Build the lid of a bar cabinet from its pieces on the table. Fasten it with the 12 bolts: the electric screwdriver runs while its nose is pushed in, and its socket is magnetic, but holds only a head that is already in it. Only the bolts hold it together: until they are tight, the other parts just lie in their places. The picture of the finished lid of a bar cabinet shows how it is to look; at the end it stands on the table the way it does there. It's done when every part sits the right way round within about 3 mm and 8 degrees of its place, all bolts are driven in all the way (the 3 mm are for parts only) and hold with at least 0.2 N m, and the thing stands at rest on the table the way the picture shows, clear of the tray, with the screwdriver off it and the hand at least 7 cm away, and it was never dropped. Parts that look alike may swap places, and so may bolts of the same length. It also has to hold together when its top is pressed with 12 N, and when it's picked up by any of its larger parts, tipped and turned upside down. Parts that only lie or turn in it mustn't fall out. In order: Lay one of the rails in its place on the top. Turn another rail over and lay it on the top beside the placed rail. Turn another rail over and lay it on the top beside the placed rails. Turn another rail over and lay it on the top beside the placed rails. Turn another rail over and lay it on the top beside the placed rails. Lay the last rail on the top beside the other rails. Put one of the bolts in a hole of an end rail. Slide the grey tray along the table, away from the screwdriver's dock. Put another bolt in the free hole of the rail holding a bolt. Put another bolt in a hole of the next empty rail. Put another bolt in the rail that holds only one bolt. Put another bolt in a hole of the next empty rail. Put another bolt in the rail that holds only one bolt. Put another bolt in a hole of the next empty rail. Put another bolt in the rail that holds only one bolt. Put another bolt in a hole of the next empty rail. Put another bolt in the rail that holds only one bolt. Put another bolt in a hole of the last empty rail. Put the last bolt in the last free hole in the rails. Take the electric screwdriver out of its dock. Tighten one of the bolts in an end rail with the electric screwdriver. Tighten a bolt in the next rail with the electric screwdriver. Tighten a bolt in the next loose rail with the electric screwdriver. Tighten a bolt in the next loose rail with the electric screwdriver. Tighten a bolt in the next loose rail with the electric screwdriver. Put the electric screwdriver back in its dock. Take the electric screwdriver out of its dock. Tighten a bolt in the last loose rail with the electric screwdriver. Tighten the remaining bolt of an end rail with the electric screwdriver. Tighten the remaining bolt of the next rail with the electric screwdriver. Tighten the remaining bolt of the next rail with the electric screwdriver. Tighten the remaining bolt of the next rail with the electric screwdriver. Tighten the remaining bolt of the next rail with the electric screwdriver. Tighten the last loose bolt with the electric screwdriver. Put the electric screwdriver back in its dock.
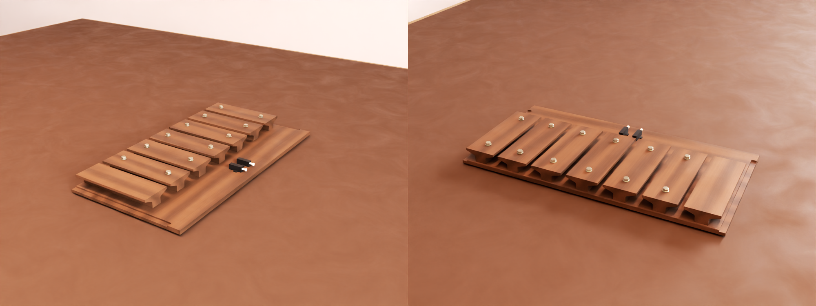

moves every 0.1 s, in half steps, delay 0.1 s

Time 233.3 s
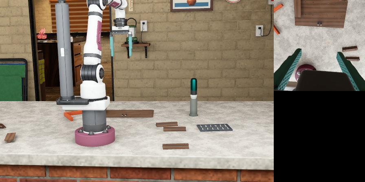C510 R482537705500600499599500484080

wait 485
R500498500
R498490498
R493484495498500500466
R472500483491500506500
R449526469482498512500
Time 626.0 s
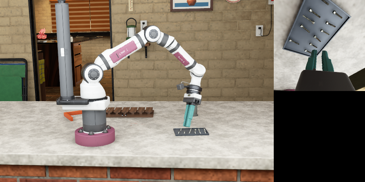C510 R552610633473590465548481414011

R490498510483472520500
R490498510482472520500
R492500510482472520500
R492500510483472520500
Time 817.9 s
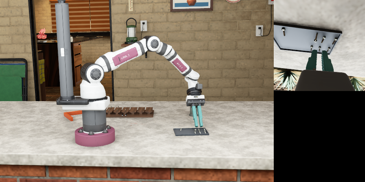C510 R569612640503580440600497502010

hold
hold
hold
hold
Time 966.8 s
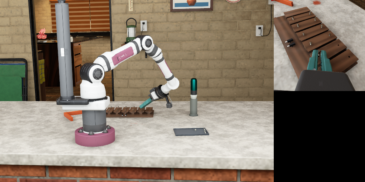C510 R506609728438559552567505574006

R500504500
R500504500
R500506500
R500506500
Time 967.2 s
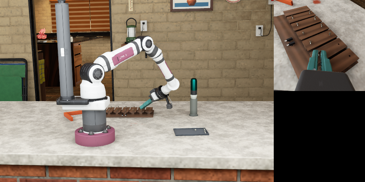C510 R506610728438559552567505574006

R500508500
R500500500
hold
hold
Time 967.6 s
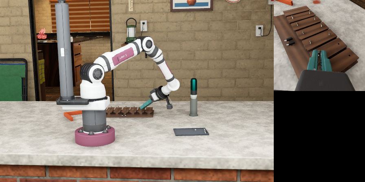C510 R506610728438559552567505574006

hold
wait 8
R500498500
R500496500
R500494498
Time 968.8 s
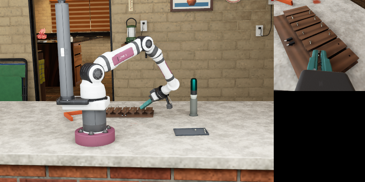C510 R506609728438559552567505574006

R498492498
hold
hold
hold
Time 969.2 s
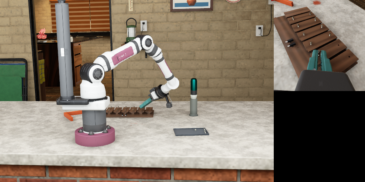C510 R506608728438559552567505574006

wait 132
R500502500501500496500
R500504500503500493500
R500504500
R502504500
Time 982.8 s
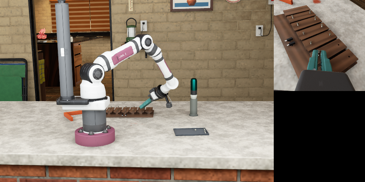C510 R506609728440560553567502574006

hold
R500502500
R498504500
R500506500
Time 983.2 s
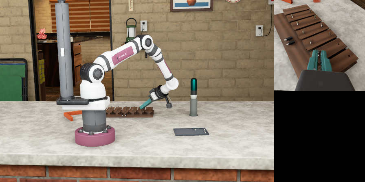C510 R506610728440560553567502574006

R500506500
R500506502
R500508502
R500508500
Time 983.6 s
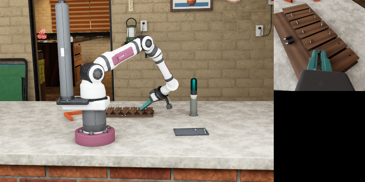C510 R506611728440560553567502574006

R500504500
hold
hold
hold
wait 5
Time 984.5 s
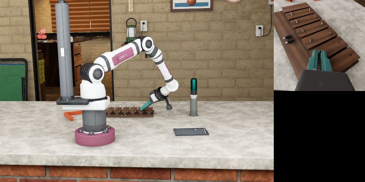C510 R506612728440560553567502574006

hold
hold
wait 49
R500500500500500500515
R500500500500500500504
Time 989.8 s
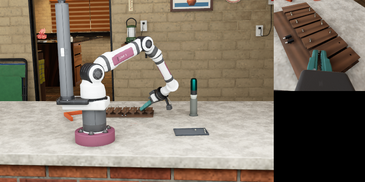C510 R506612728440560553567502574006

hold
hold
R500498500
R502488500
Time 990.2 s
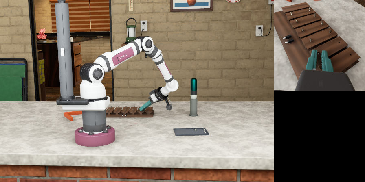C510 R506612728440560553567502574010

R504476497498500498500
R513472485491504494500
R527476470482510489500
R539482458475512485500
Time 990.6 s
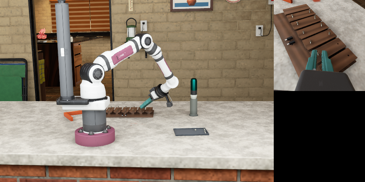C510 R508607726443564552569503572010

R546488452470514483500
R549492450468514484500
R551494447466514484500
R551494449468514482500
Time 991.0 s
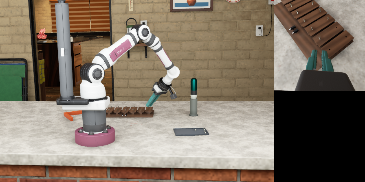C510 R517605715456580542577509564010

R553496449468514480500
R550498445468514482500
R548500444466516482500
R548498446466516482500
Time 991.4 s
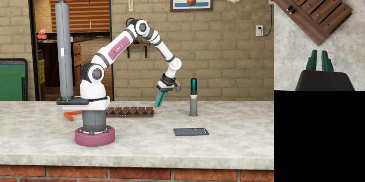C510 R528604704470592526584513552010

R549498448468514482500
R551498447468514482500
R551498449466514482500
R551498449466514482500
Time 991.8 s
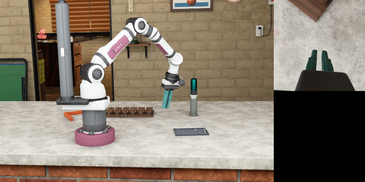C510 R538603692484598506591513540010

R550498445466516480500
R549502448468516480500
R549504450468514482500
R551506447466514482500
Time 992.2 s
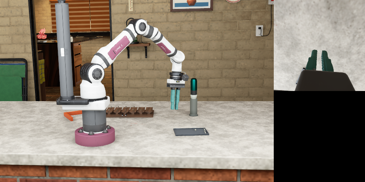C510 R548603681495599485596509527010

R550506445466516480500
R550508445468516480500
R550508445468514480500
R551510447466514480500
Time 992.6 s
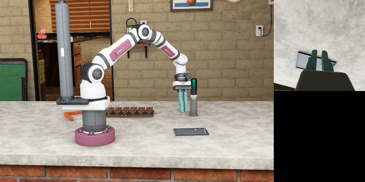C510 R559604669504592462599501515010

R551510447466514482500
R549514448468514482500
R546516446468514482500
R542520453472512483500
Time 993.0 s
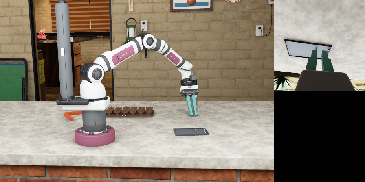C510 R569606658510580441600492505010

R535526460477510484500
R523526471484506491500
R513524481491502496500
R504516491
